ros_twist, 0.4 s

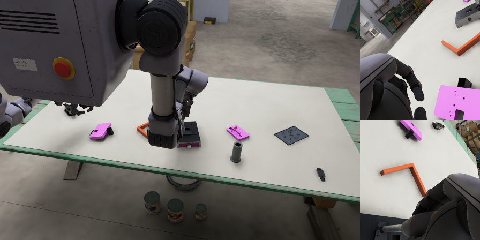R 467 -196 154, 23 -19 -96, 24 96 -13, 26, tips 15 26 124, 22 68 126, 5 67 125, -12 60 122, -31 61 109. L 419 270 122, 13 -12 -98, -75 64 -17, 1, tips 15 -35 108, 22 -58 109, 5 -43 74, -11 -40 66, -27 -37 60. Base. Camera -518 -374 827, 80 16 -58, 20 -98 1

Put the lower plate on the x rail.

right_twist: {linear: {x: 0.001, y: -0.003, z: 0.052}, angular: {x: -0.02, y: 0.00, z: -0.08}}
right_gripper: {position: 0.011}
right_thumb: {thumb_x: 0.000, thumb_y: 0.000, thumb_z: 0.000}
right_index: {index_x: 0.000, index_y: 0.000, index_z: 0.000}
right_middle: {middle_x: 0.000, middle_y: 0.000, middle_z: 0.000}
right_ring: {ring_x: 0.000, ring_y: 0.000, ring_z: 0.000}
right_little: {little_x: 0.000, little_y: 0.000, little_z: 0.000}
left_twist: {linear: {x: 0.000, y: 0.000, z: 0.000}, angular: {x: 0.00, y: 0.00, z: 0.00}}
left_gripper: {position: 0.001}
left_thumb: {thumb_x: 0.000, thumb_y: 0.000, thumb_z: 0.000}
left_index: {index_x: 0.000, index_y: 0.000, index_z: 0.000}
left_middle: {middle_x: 0.000, middle_y: 0.000, middle_z: 0.000}
left_ring: {ring_x: 0.000, ring_y: 0.000, ring_z: 0.000}
left_little: {little_x: 0.000, little_y: 0.000, little_z: 0.000}
cmd_vel: {linear: {x: 0.000, y: 0.000}, angular: {z: 0.000}}
